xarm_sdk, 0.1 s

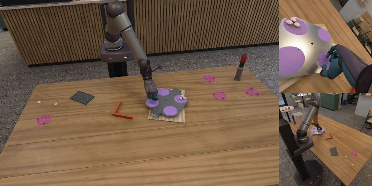R 480 236 45, -8 -4 -100, 95 30 -9, 16, tips 17 25 106, 17 69 108, 7 44 74, -10 40 66, -22 39 59. Base. Camera 1453 87 877, -78 5 -62, 10 99 -4
arm.set_servo_cartesian([479.8, 236.0, 44.8, -175.0, 0.7, 107.6])
arm.set_gripper_position(142)
arm.move_thumb(17.1, 25.4, 106.4)
arm.move_index(17.1, 69.2, 107.6)
arm.move_middle(6.5, 43.7, 74.4)
arm.move_ring(-9.5, 40.3, 65.6)
arm.move_little(-21.7, 38.9, 59.1)
base.move(0.0, 0.0, 0.0)

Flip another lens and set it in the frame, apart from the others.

arm.set_servo_cartesian([470.1, 166.2, 44.1, -173.5, 0.4, 106.1])
arm.set_gripper_position(149)
arm.move_thumb(17.1, 24.4, 106.4)
arm.move_index(16.8, 69.0, 107.8)
arm.move_middle(6.5, 43.7, 74.5)
arm.move_ring(-9.6, 39.7, 64.8)
arm.move_little(-21.5, 39.2, 58.4)
base.move(0.0, 0.1, 0.0)
